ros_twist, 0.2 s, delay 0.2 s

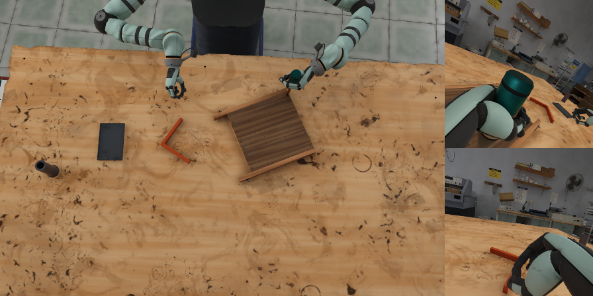R 615 -154 104, 52 42 -74, 81 -50 29, 0, tips 15 33 90, 16 42 91, 5 37 58. L 553 208 163, -11 -95 -28, -99 10 5, 0, tips 13 -41 100, 19 -39 101, 4 -29 96. Base. Camera 1153 14 1466, -25 -1 -97, -5 100 1

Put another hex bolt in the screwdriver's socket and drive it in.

right_twist: {linear: {x: 0.000, y: 0.000, z: 0.000}, angular: {x: 0.00, y: 0.00, z: 0.00}}
right_gripper: {position: 0.000}
right_thumb: {thumb_x: 0.000, thumb_y: 0.000, thumb_z: 0.000}
right_index: {index_x: 0.000, index_y: 0.000, index_z: 0.000}
right_middle: {middle_x: 0.000, middle_y: 0.000, middle_z: 0.000}
left_twist: {linear: {x: 0.000, y: 0.000, z: 0.000}, angular: {x: 0.00, y: 0.00, z: 0.00}}
left_gripper: {position: 0.000}
left_thumb: {thumb_x: -0.010, thumb_y: -0.014, thumb_z: -0.012}
left_index: {index_x: 0.005, index_y: -0.020, index_z: 0.015}
left_middle: {middle_x: 0.000, middle_y: -0.011, middle_z: 0.011}
cmd_vel: {linear: {x: 0.000, y: 0.000}, angular: {z: 0.00}}
